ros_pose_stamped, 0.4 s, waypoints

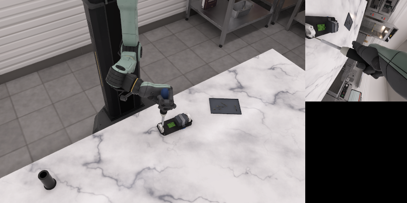R 550 -80 202, 94 -1 -34, -1 100 -4, 0, tips 78 115 95, 28 38 86, 7 37 70, -15 37 62. Camera 1016 -461 996, -55 34 -76, 53 85 0
pose: {position: {x: 0.5496, y: -0.0800, z: 0.2024}, orientation: {x: -0.014, y: 0.818, z: -0.013, w: 0.575}}
gripper: {position: 0.0000}
thumb: {thumb_x: 0.0784, thumb_y: 0.1148, thumb_z: 0.0951}
index: {index_x: 0.0281, index_y: 0.0384, index_z: 0.0857}
middle: {middle_x: 0.0067, middle_y: 0.0373, middle_z: 0.0704}
ring: {ring_x: -0.0151, ring_y: 0.0374, ring_z: 0.0618}

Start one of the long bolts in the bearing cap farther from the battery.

pose: {position: {x: 0.5491, y: -0.0797, z: 0.1996}, orientation: {x: -0.014, y: 0.820, z: -0.013, w: 0.572}}
thumb: {thumb_x: 0.0790, thumb_y: 0.1140, thumb_z: 0.0958}
index: {index_x: 0.0286, index_y: 0.0388, index_z: 0.0813}
middle: {middle_x: 0.0064, middle_y: 0.0404, middle_z: 0.0690}
ring: {ring_x: -0.0156, ring_y: 0.0405, ring_z: 0.0584}
